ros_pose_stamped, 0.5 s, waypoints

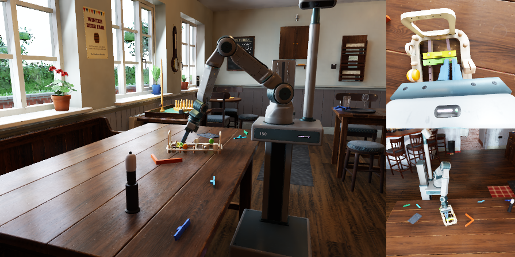R 177 -512 51, 12 -43 -90, -96 -28 0, 6. Base. Camera 1695 92 444, -92 -33 -19, -34 94 0
pose: {position: {x: 0.1768, y: -0.5117, z: 0.0514}, orientation: {x: 0.779, y: -0.584, z: 0.183, w: 0.137}}
gripper: {position: 0.0060}
base: {forward: 0.0000, left: 0.0000, turn_left: 0.000}

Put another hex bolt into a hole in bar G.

pose: {position: {x: 0.1761, y: -0.5111, z: 0.0502}, orientation: {x: 0.779, y: -0.584, z: 0.183, w: 0.137}}
gripper: {position: 0.0055}
base: {forward: -0.0001, left: 0.0000, turn_left: 0.000}
